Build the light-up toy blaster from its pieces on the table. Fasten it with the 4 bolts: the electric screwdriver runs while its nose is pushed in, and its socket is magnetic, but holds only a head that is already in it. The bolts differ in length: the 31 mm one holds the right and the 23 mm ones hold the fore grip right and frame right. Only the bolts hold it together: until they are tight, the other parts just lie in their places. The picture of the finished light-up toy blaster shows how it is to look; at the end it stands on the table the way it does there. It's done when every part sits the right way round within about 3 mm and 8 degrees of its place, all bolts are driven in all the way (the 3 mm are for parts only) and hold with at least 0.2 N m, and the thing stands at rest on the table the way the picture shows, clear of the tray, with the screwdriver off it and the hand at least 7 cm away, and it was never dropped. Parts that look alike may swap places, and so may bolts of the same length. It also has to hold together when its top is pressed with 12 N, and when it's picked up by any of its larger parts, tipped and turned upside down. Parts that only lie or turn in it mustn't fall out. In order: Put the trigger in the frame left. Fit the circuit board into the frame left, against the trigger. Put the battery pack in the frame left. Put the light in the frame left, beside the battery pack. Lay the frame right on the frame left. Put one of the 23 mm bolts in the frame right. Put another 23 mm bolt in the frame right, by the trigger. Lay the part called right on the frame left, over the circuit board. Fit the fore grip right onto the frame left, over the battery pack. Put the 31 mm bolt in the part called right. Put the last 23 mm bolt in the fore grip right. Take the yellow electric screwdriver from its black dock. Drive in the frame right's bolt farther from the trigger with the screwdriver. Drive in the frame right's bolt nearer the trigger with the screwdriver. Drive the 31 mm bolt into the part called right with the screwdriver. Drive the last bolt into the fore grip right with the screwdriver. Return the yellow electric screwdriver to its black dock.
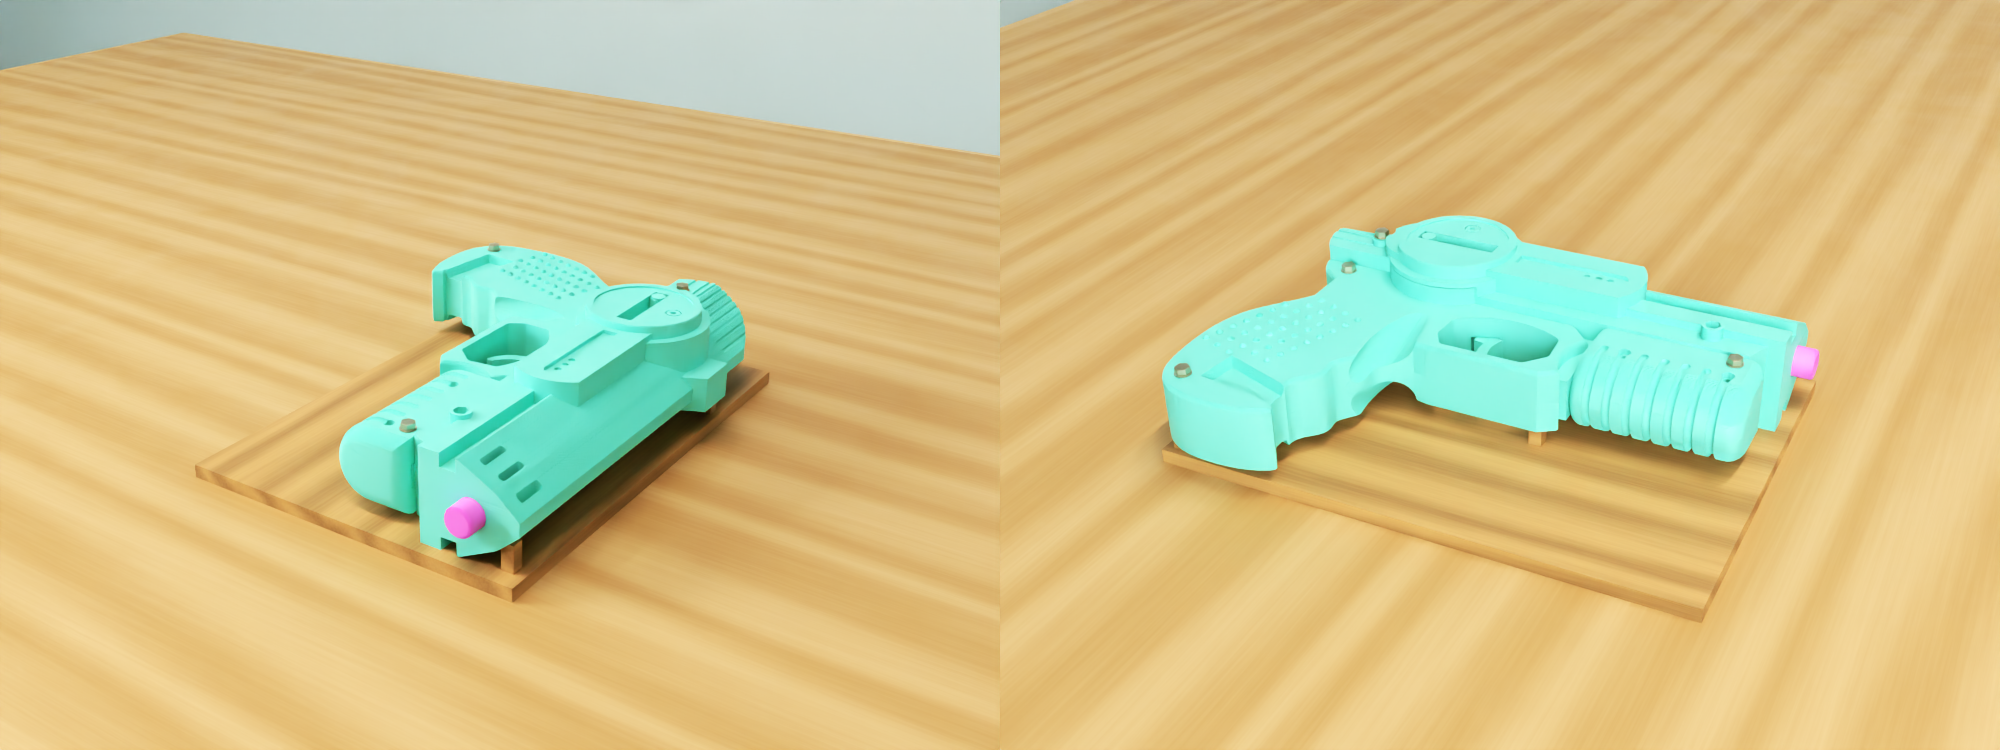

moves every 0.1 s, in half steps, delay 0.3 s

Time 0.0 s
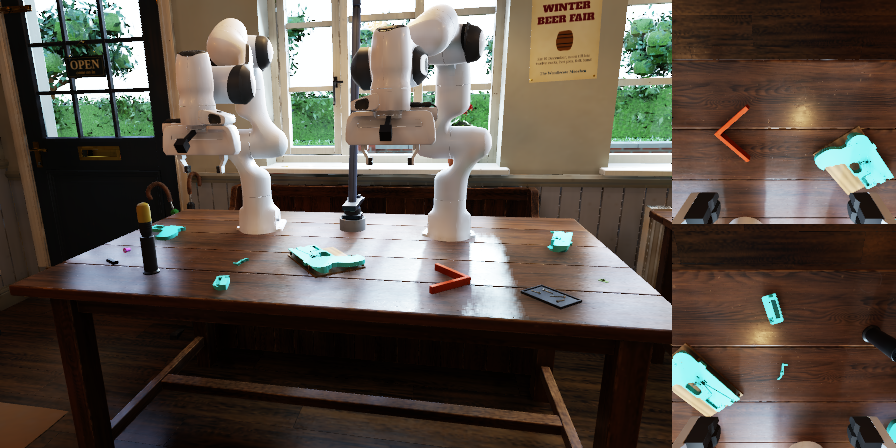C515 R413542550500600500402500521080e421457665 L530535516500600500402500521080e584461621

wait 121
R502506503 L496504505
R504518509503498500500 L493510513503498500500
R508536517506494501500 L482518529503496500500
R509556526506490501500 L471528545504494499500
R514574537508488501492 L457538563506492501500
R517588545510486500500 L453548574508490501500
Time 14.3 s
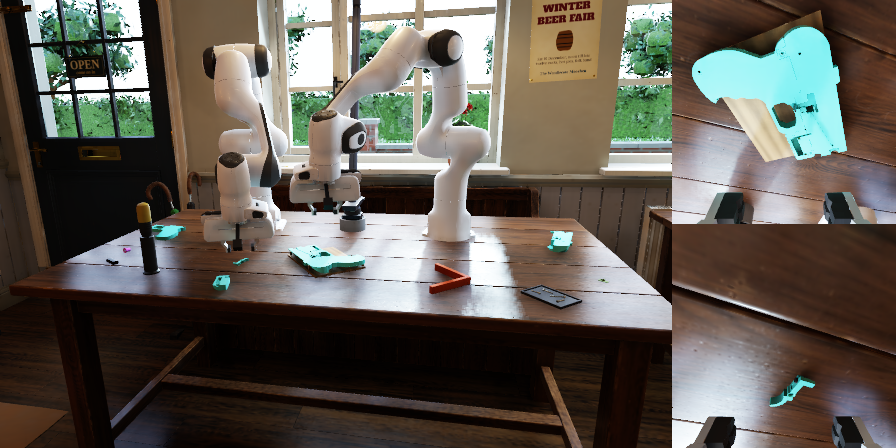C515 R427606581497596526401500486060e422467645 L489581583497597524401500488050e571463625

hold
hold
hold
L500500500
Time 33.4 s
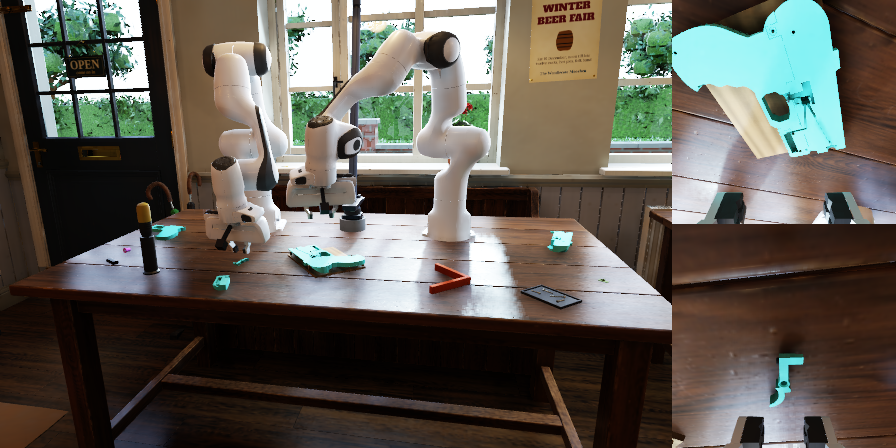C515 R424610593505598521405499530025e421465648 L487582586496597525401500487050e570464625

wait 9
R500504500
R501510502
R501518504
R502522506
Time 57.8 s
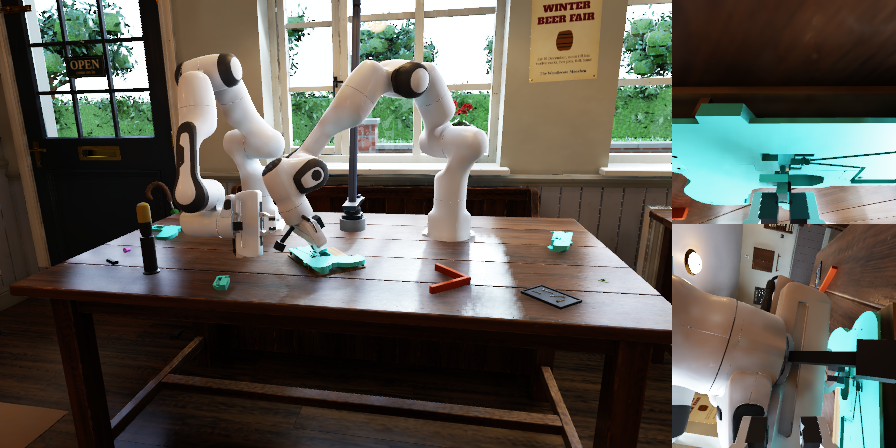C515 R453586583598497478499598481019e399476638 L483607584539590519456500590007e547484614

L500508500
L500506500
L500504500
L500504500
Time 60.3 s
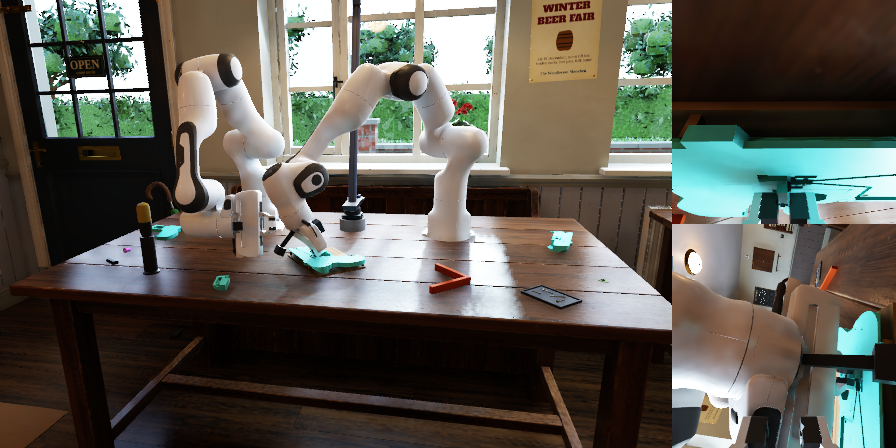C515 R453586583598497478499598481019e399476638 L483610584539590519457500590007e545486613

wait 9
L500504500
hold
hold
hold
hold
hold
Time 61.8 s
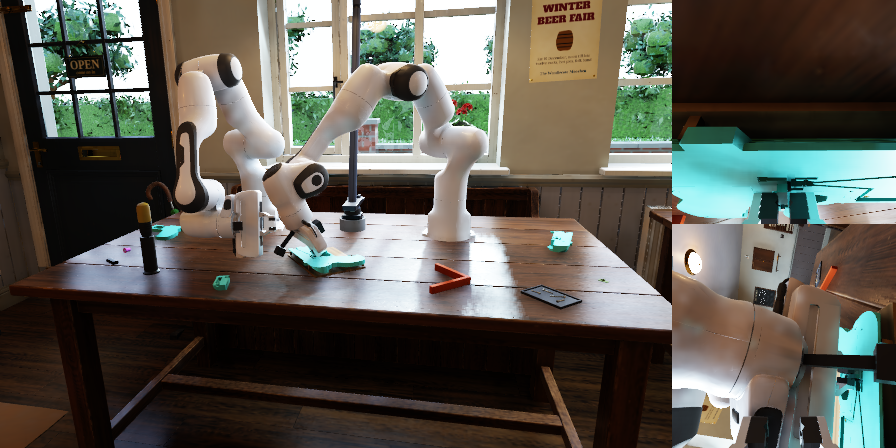C515 R453586583598497478499598481019e399476638 L483611584539590519457500590007e545486613

hold
L498502501
hold
hold
L500502500500500500500
hold
L502502499
hold
L501500502
hold
hold
hold
L500500500
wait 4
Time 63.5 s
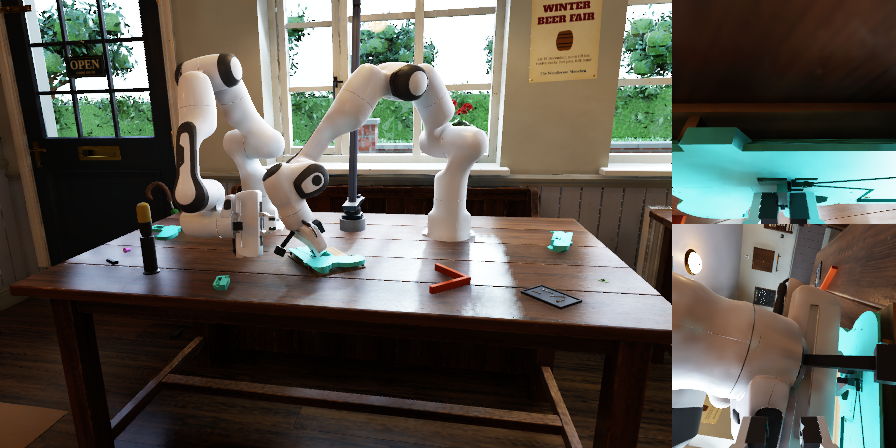C515 R453586583598497478499598481019e399476638 L483611584539590519457500590007e545486613

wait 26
L500502500496504511500
L501504502494506522514
L501502502496504518507
L500500500498502507500
hold
R500500500 L500500500
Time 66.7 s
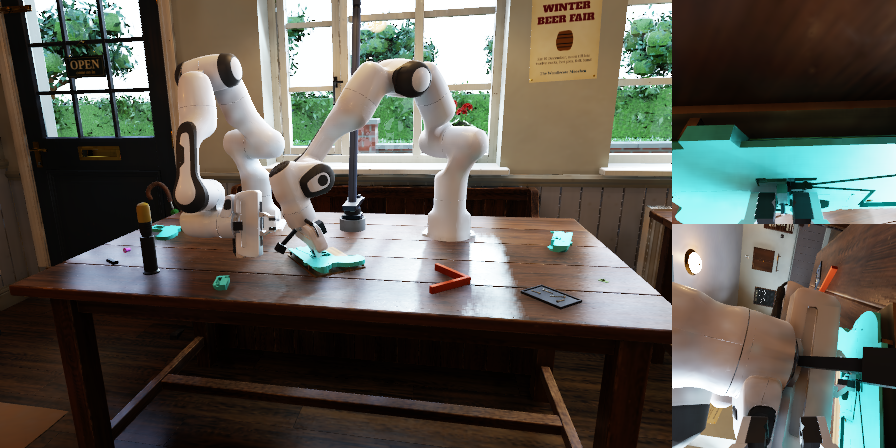C515 R453586583598497478499598481019e399476638 L483611584531594516459498591018e547483614

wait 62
L500496500
L500492500
L500484500
L502476499
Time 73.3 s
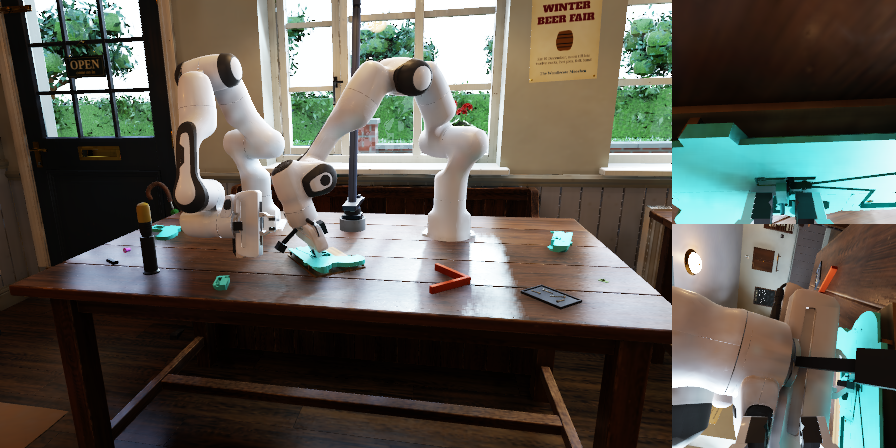C515 R453586583598497478499598481019e399476638 L483611584530594515460498592014e548483614

L506468498500498500500
L516468495500496500500
L533472490498492501500
L551478484497488502500
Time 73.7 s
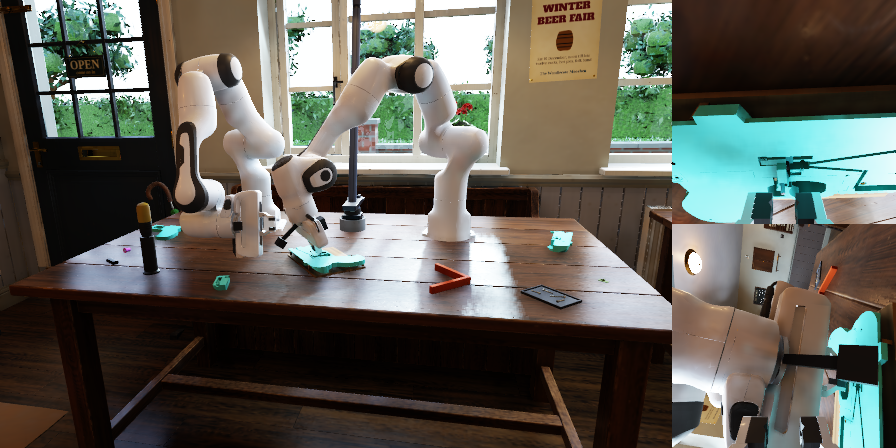C515 R453586583598497478499598481019e399476638 L483607584530594515460498592014e549481615

L575488480496482501500
L593496477496478501500
L603502474497476502500
L605502470497474502500
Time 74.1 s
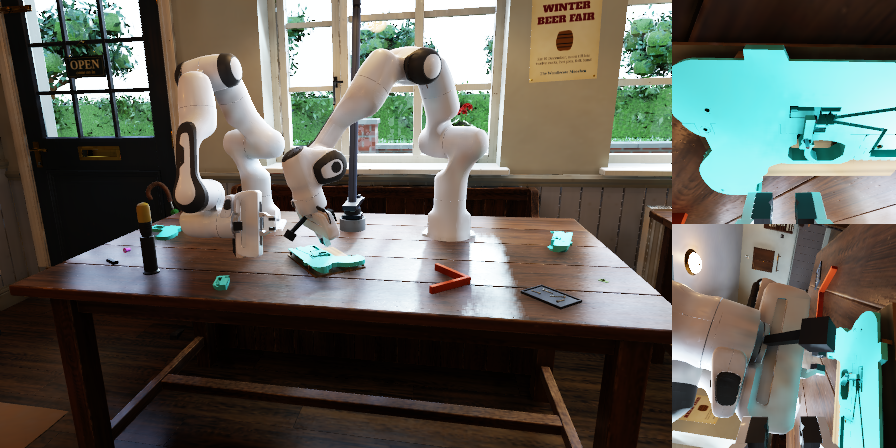C515 R453586583598497478499598481019e399476638 L492602582528595515454500589014e555475617

L604502471496474501500
L603500469494476502500
L603502469496476501500
L603502467496474501500
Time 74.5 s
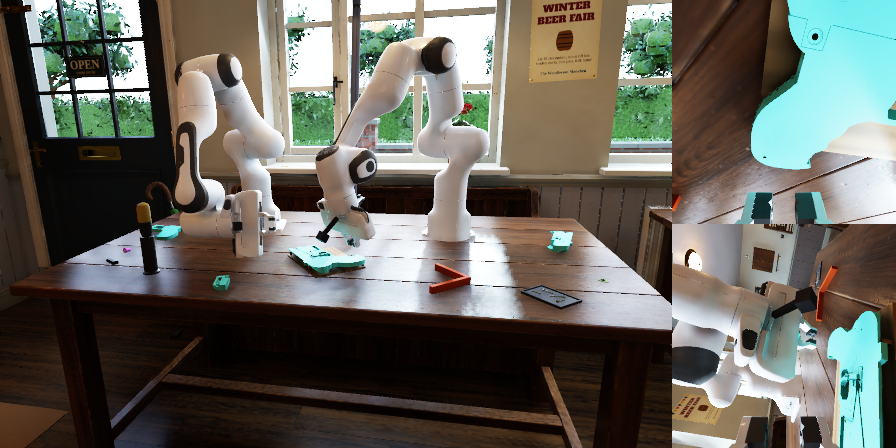C515 R453586583598497478499598481019e399476638 L513602576523596517438501579014e565468619

L603502469497474502500
L603502469497476502500
L604502471497476500500
L604502471497474500505
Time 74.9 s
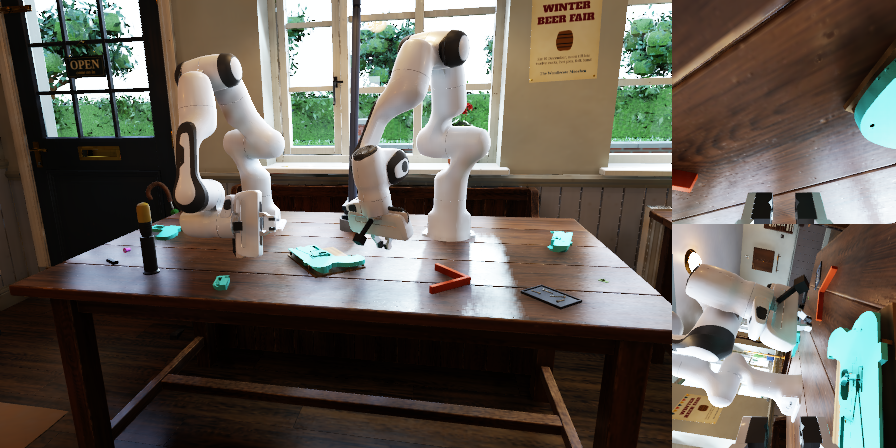C515 R453586583598497478499598481019e399476638 L535602569519597517425503566014e573464620

L607502471498474501500
L607502469498474501514
L604502468498474501500
L604502471498476501519
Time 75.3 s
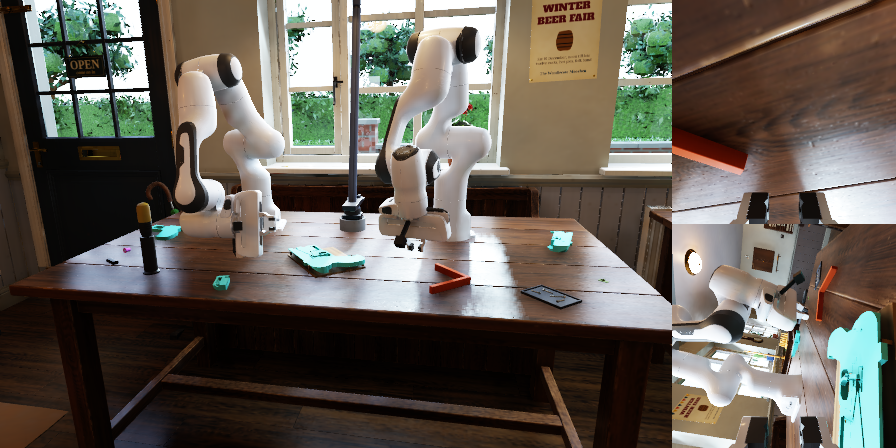C515 R453586583598497478499598481019e399476638 L560603562513597519413502549019e583462620

L606502474497476500500
L606502474497474500513
L605504473498474501500
L604506471500474500500
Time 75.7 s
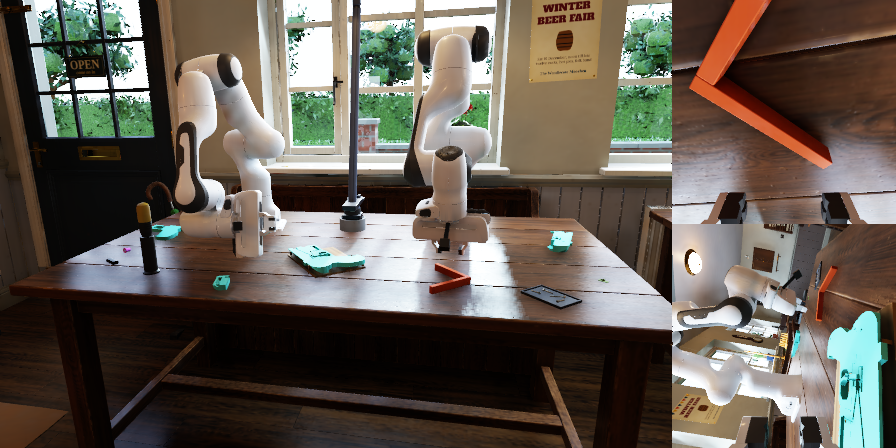C515 R453586583598497478499598481019e399476638 L580603557509598520406502534051e588462618

L604506471500474500500
L605504473500474500500
L605504470500474500500
L604504468500476500500e517520467
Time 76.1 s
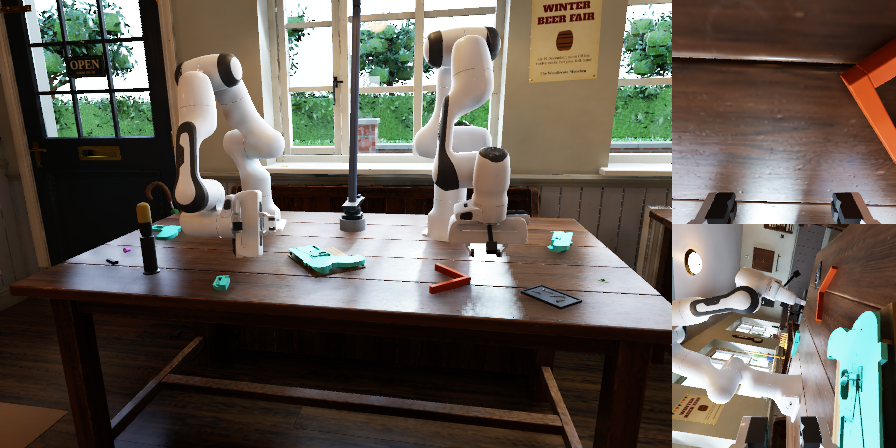C515 R453586583598497478499598481019e399476638 L605604550504598521401501513059e595464613

L604504471500476500500
L604502471500474500500
L604502471503474500500
R500500500 L603502469503474500500
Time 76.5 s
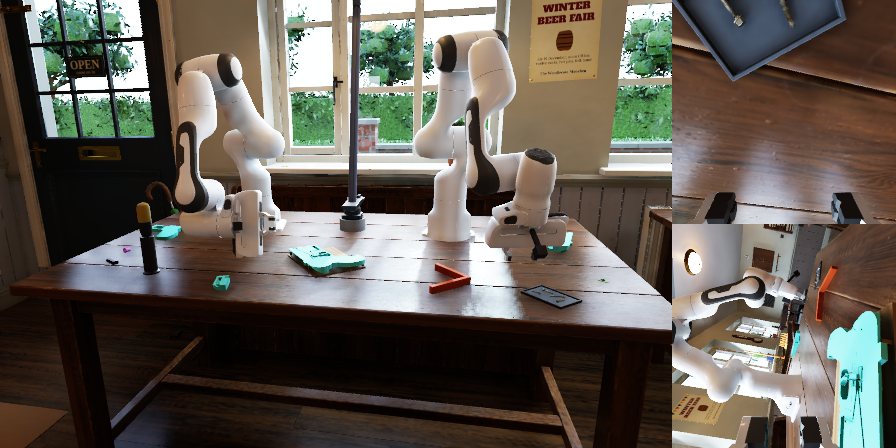C515 R453586583598497478499598481019e399476638 L624605544499598521400500497059e598466608

L605502470502474499500
L607500471502474499500
L605502473503476500500
L601502473503478500500
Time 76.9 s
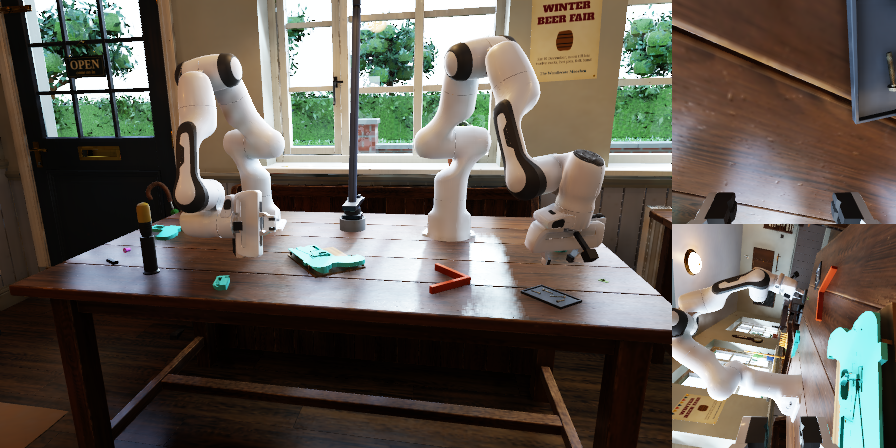C515 R453586583598497478499598481019e399476638 L646605538494597522403500478059e604472600

L589502478503480500500
L572500482500482500500
L550500487500488500500
L530500493500492500500
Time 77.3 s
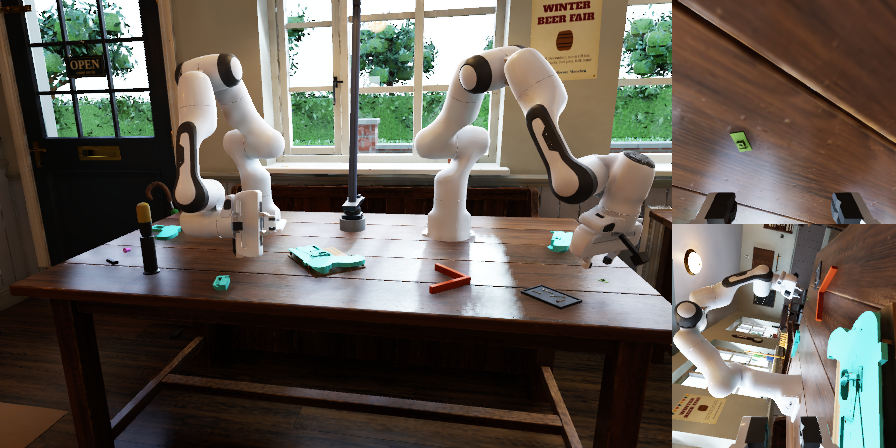C515 R453586583598497478499598481019e399476638 L668606532490597524408500461059e613480593

L512500496
hold
hold
hold
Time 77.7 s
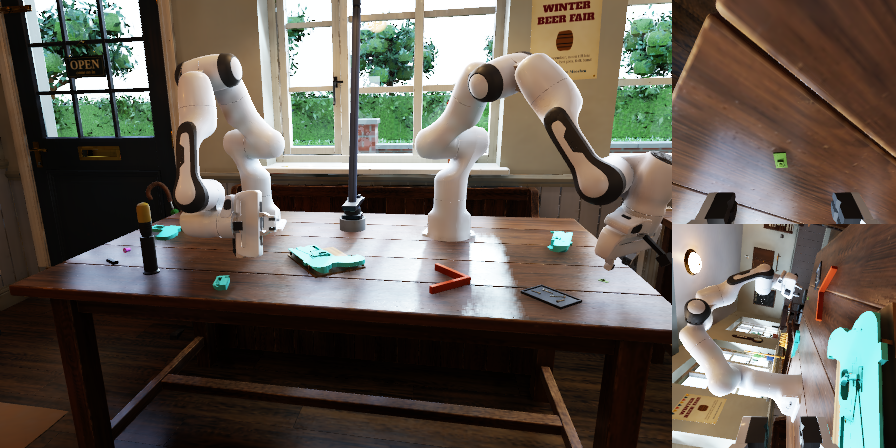C515 R453586583598497478499598481019e399476638 L677606530488597523412500453059e618486590

hold
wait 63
L500500500500506500500
L497500500498512501500
L497500500495522504500
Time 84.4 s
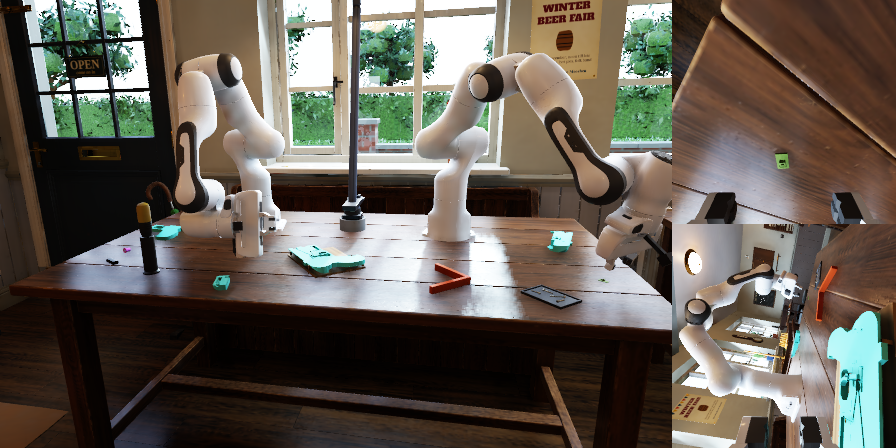C515 R453586583598497478499598481019e399476638 L677606530488597523412500453059e618486590

L500500503493532508500
L500502503492542509500
L498502501492550509500
L498502501489554509500
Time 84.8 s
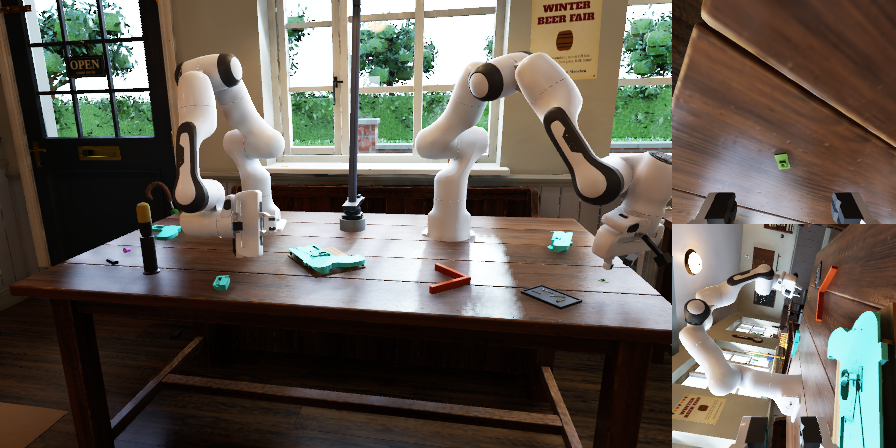C515 R453586583598497478499598481019e399476638 L677606530489597522405496468059e619485591

L501502504489552509500
L499502506492552509500
L498502504492552509503
L501502504492552509500
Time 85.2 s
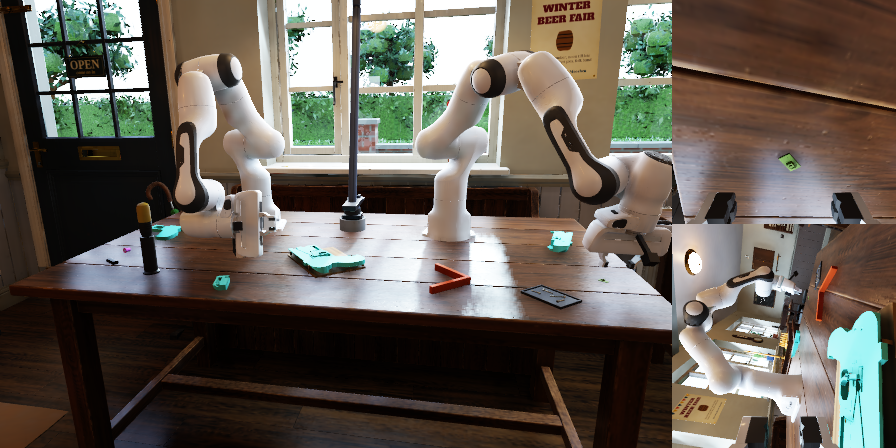C515 R453586583598497478499598481019e399476638 L677606531490598520401490502059e620484592

L500502503490552507487
L498502504490552507500
L498502504490552507463
L501502504492554506500
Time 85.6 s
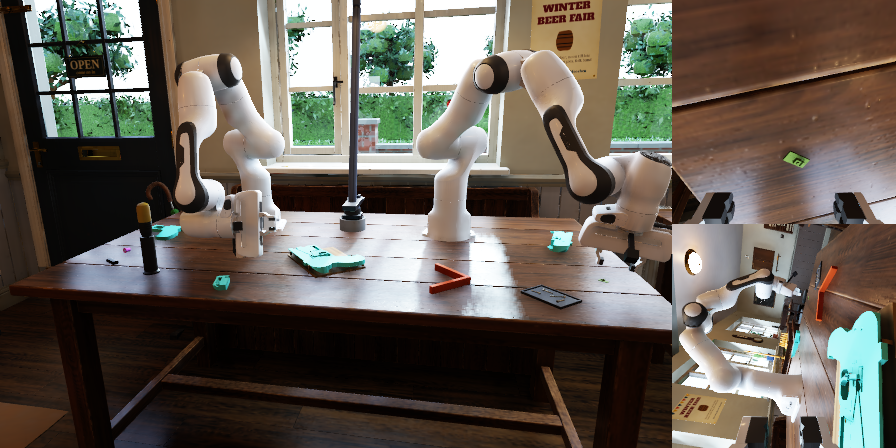C515 R453586583598497478499598481019e399476638 L677607532491598517410485541062e623482595

L498504504492554506469
L498504504492552506500
L500502503492552506496
L497502502494552505500
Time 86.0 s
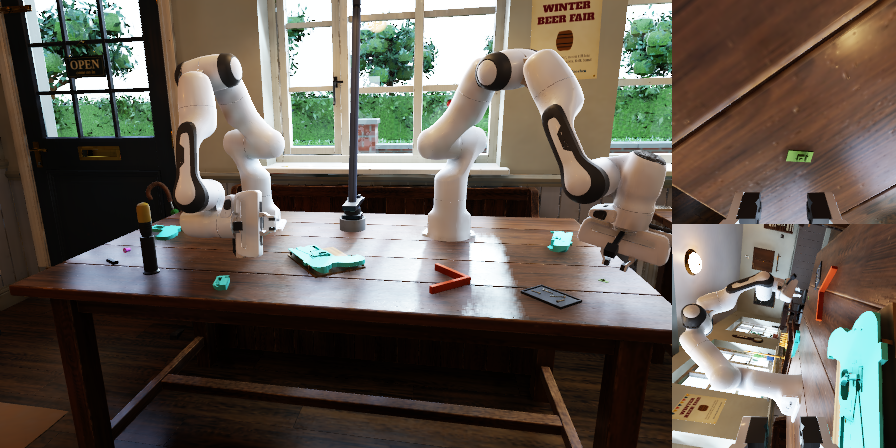C515 R453586583598497478499598481019e399476638 L676607532493599515434484574021e625480597

L500502503494552505500
L500504503494554505500
L500504503494554505500
L496504505492554503500
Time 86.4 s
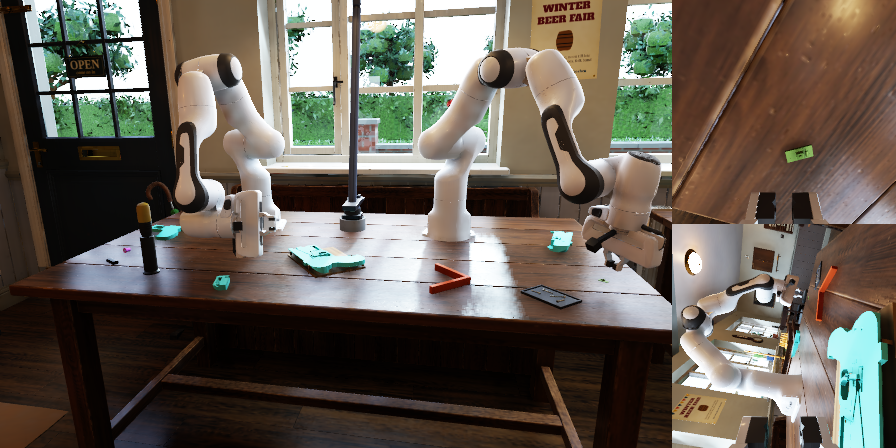C515 R453586583598497478499598481019e399476638 L676608533494599512473487596010e628479600

L499502506492552503500
L498502504492552503500
L500502503495552504500
L500502503494554502500
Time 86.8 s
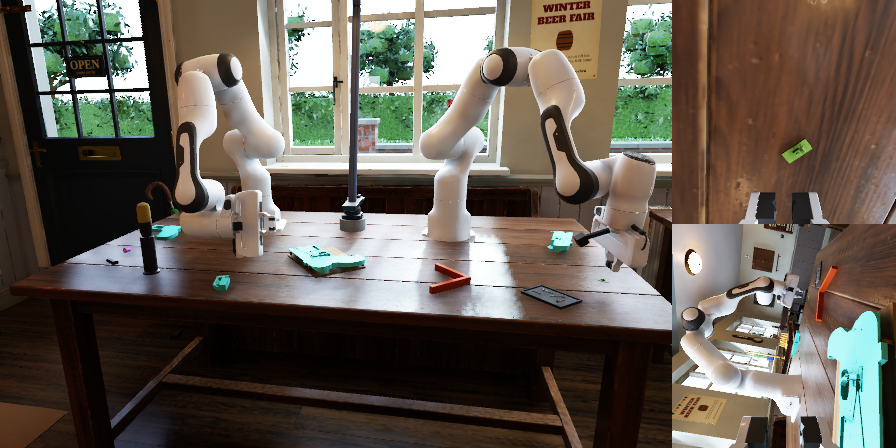C515 R453586583598497478499598481019e399476638 L676609534496600509509492599010e630479602

L500502503494554502500
L498502504494554502500e505498506
L497502502496552501500
L500504503496546501500
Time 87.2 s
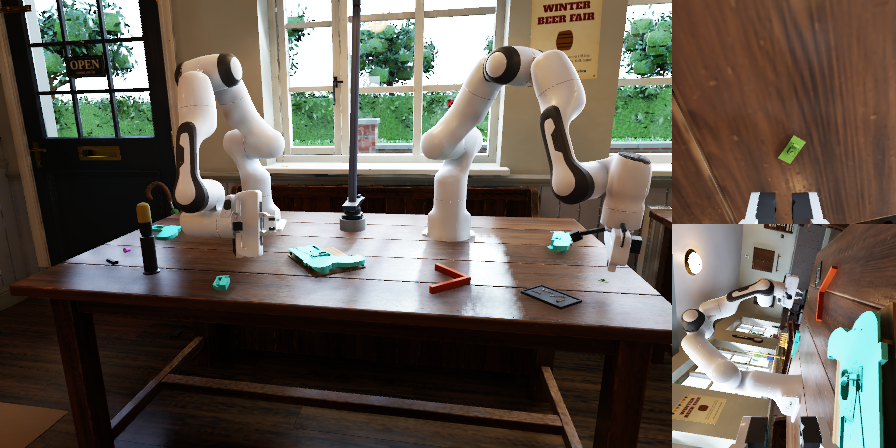C515 R453586583598497478499598481019e399476638 L675609535497600506548496588010e633478604

L500504503496540501500
L500502503497530500500
L500500500497520500500
L500500500
